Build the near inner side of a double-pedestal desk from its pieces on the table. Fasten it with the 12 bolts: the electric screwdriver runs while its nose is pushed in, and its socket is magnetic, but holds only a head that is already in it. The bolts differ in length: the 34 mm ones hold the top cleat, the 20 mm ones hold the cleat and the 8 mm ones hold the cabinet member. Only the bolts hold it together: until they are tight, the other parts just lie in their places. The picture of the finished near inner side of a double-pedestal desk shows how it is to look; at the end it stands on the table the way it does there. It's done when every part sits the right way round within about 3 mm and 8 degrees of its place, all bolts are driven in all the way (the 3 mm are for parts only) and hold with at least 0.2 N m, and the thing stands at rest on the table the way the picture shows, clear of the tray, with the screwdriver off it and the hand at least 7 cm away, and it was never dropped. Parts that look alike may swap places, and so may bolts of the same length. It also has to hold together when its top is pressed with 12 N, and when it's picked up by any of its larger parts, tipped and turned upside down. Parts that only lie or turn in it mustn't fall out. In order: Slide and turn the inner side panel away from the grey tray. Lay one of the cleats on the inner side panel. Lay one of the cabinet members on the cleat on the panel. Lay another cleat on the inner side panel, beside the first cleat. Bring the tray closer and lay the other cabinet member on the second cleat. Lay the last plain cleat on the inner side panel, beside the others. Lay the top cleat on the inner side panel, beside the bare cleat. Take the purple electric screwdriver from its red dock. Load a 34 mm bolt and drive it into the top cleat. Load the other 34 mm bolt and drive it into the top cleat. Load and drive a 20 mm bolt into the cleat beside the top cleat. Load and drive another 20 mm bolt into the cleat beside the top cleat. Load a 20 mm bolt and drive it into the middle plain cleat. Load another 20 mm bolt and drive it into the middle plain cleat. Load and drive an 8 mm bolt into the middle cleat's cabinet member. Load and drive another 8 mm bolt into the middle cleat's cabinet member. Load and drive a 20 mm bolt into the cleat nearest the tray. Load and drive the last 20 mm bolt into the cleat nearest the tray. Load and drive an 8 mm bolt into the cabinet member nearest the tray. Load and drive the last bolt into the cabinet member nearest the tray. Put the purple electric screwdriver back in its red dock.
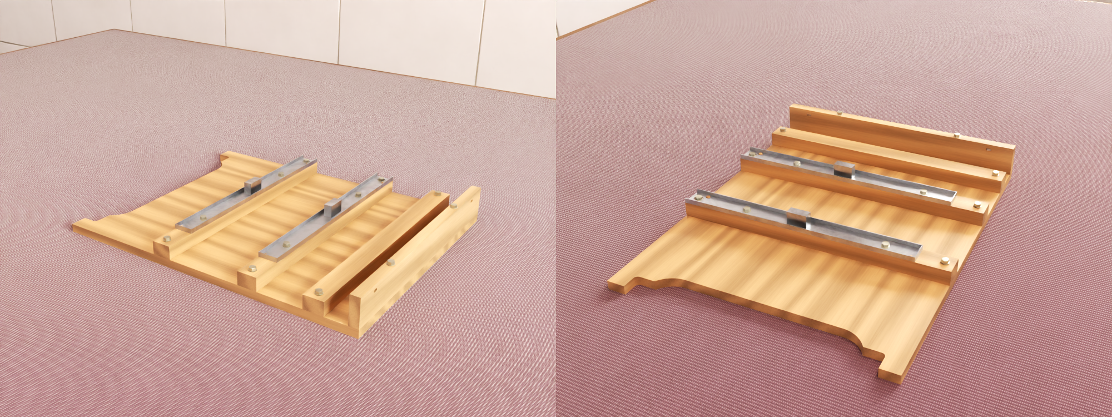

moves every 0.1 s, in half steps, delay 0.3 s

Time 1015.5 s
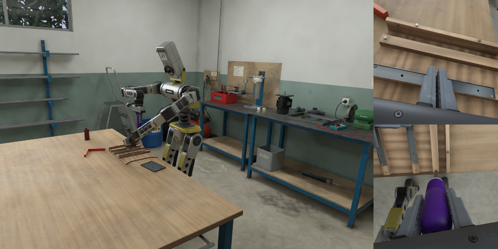C515 R409630752499600500429499570033e374580815 L392669722454561564581500559003e471592667

R500502500
R500504500
R500506500
R500506500
R500506500
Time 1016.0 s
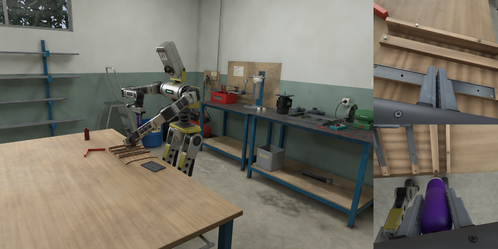C515 R409631752499600499429499570033e375580815 L392669722454561564581500559003e471592667

R500508500
R500508500
R500508500
R500508500
R500508500
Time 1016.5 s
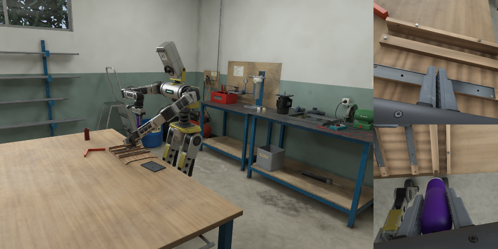C515 R409634752499600500429499570033e375582815 L392669722454561564581500559003e471592667

R500498500
hold
hold
hold
hold
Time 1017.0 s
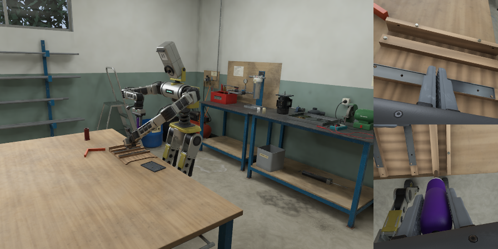C515 R409634752499600500429499570033e375582815 L392669722454561564581500559003e471592667

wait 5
R500504500
R500508500
R500510500
R500510500
R500510500
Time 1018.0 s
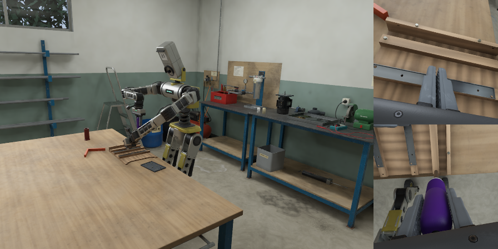C515 R409635752499600500429499570033e375582815 L392669723454561564581500559003e471592667

R500510500
R500510500
R500512500
hold
R500512500
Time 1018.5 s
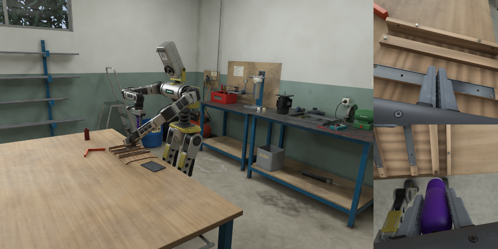C515 R409635752499600500429499570033e375582815 L392669723454561564581500559003e471592667

hold
R500512500
R500514500
hold
R500512500
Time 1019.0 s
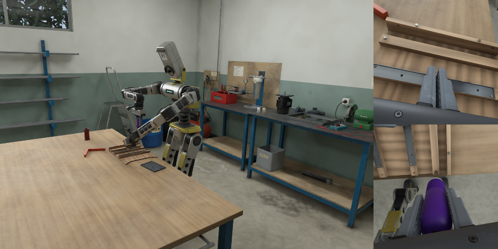C515 R409636752499600500429499570033e375583815 L392669723454561564581500559003e471592667

hold
hold
R500514500
hold
hold
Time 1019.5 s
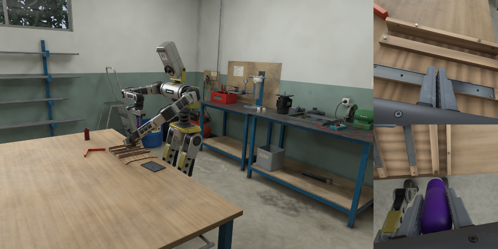C515 R409636752499600500429499570033e375583815 L392669723454561564581500559003e471592667

hold
hold
hold
R500514500
hold
